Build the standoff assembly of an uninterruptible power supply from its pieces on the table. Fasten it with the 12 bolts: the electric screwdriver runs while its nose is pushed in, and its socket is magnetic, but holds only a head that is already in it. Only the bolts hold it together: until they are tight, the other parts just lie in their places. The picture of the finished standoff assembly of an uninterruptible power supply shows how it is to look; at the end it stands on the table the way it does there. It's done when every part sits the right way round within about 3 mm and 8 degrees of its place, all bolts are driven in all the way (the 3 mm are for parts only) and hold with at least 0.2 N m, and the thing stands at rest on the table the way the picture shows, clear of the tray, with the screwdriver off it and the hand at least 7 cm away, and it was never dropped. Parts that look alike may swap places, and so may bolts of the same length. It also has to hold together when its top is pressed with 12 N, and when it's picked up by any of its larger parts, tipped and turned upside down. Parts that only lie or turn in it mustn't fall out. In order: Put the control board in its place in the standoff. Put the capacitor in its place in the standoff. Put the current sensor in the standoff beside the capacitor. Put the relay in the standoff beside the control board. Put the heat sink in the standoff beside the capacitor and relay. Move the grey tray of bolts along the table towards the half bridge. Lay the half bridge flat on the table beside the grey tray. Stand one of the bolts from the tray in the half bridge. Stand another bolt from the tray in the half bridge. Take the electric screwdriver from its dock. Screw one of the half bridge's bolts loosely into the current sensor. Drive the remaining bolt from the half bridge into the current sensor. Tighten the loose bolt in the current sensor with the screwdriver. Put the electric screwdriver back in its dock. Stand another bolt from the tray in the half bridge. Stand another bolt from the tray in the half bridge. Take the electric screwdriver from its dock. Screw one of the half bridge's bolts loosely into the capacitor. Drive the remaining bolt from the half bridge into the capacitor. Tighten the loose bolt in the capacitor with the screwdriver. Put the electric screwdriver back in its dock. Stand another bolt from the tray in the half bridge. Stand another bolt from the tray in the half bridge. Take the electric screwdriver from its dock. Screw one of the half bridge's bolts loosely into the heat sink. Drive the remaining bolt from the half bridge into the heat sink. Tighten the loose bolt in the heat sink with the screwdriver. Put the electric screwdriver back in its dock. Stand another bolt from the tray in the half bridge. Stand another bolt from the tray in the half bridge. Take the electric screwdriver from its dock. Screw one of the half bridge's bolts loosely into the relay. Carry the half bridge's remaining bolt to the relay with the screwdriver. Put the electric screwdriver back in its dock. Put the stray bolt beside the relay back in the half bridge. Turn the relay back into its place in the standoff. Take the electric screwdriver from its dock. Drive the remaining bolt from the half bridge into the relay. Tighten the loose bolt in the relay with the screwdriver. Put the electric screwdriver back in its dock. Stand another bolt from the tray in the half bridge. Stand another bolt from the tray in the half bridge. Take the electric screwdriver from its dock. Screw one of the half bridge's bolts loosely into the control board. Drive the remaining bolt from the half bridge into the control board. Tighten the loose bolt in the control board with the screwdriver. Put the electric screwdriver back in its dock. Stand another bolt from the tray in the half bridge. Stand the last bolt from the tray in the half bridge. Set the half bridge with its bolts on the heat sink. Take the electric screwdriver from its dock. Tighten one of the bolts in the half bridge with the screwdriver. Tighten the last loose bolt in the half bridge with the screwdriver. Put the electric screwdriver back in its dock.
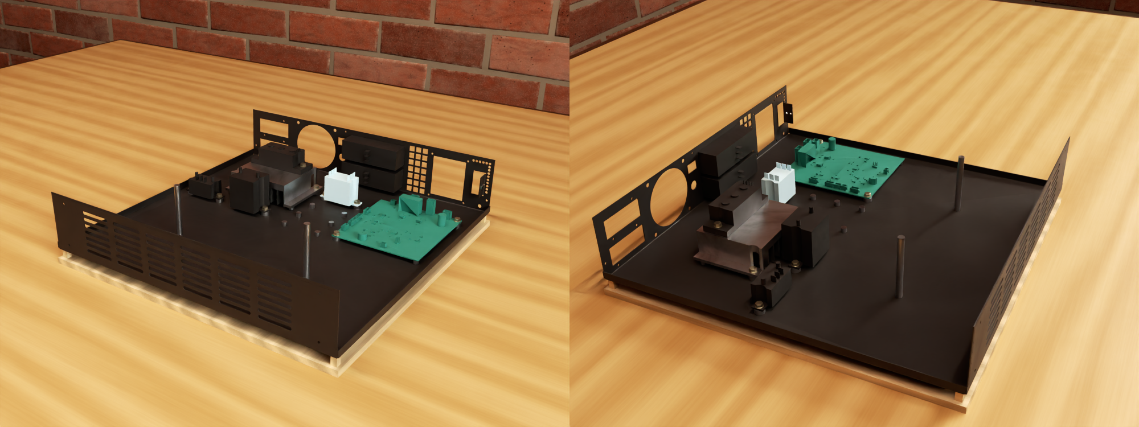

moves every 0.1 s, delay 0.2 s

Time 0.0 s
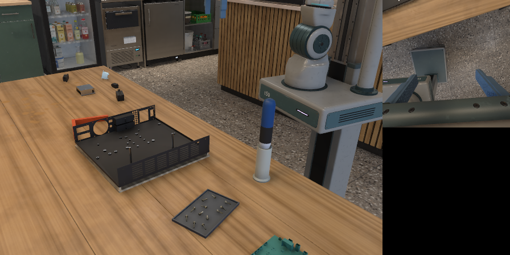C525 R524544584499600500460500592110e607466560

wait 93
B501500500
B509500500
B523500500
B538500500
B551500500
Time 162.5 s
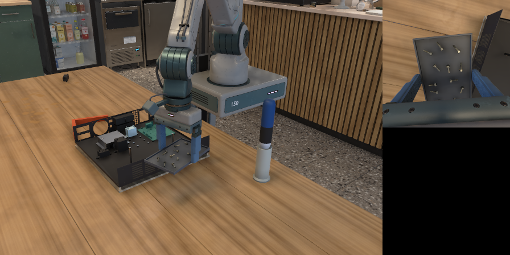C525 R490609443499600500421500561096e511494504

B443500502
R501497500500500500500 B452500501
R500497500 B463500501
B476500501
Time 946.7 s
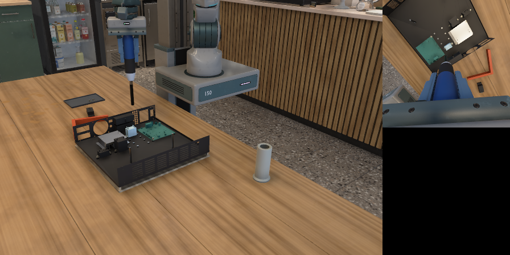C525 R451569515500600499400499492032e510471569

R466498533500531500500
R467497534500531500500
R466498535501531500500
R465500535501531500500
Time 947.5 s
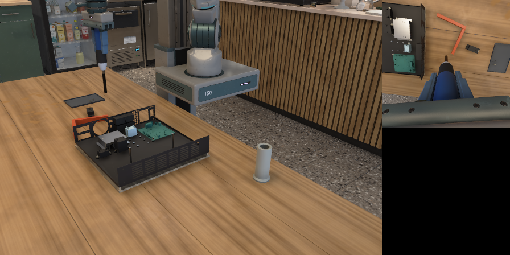C525 R424569544500600499430501572032e502473566

R467524531500529500500
R468529530500527500500
R471532528501525500500
R478530523501520501500
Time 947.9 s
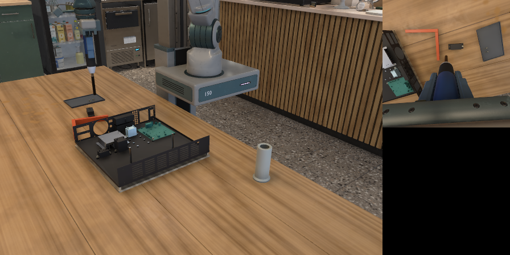C525 R410577557500600499466501594032e492479557

R488523513500511501500
R497514504500504500500
R501505500
R501500500500500500500
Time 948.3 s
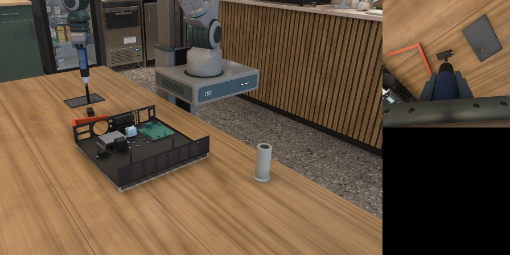C525 R403589565499600500488500599032e479487551

hold
hold
R500499500
hold
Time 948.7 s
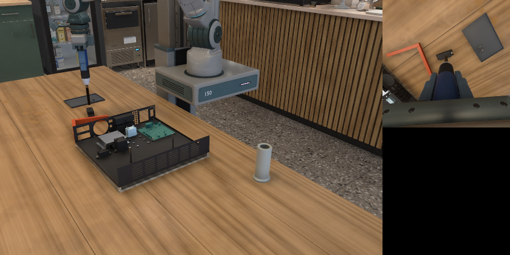C525 R403589565499600500489500599032e479488551

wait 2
R500500502
R500500504
R500501509
R501503514
R501505515
R501506511
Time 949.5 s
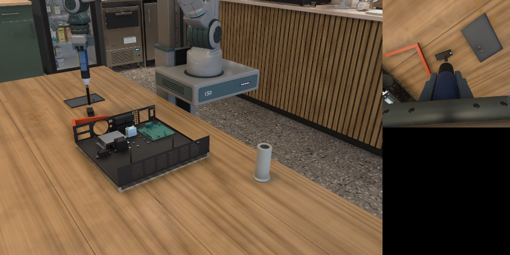C525 R403590567499600500489500599032e478488551

R501507506
R501507501
R500506499
R500504500
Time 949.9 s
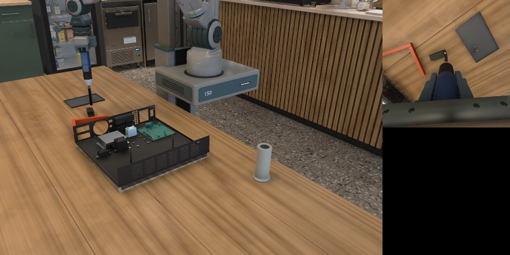C525 R403592571499600500489500599032e476488552

R499502500
R498500500
R496499499
R496499499
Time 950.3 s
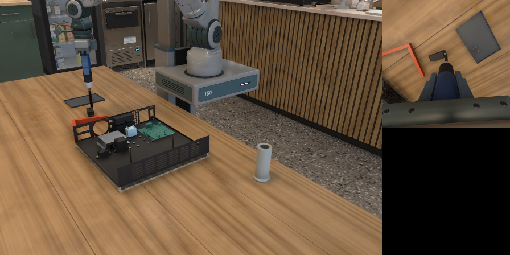C525 R403595571499600500489500599032e475489552

R497497499
R499495499
R498494499
R497497498
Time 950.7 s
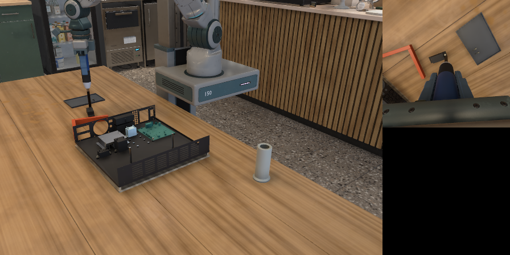C525 R401595571499600500489500599032e474490552

R496500498
R498503499
R499502500
R499501500
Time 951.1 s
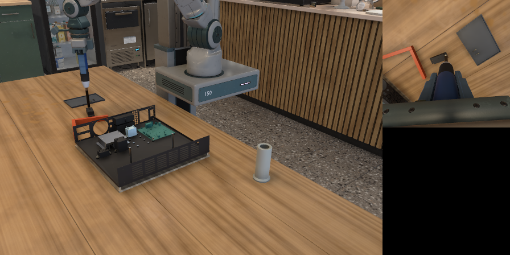C525 R400594570499600500489500599032e474490551

R498500499
hold
hold
hold
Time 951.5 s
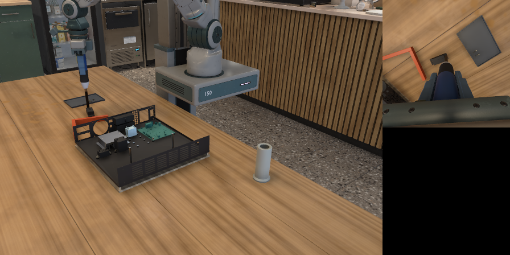C525 R400595570499600500489500599032e473491551

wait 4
R500499500
R501498500500499501500
R501497501500496501500
R502497501500489500500
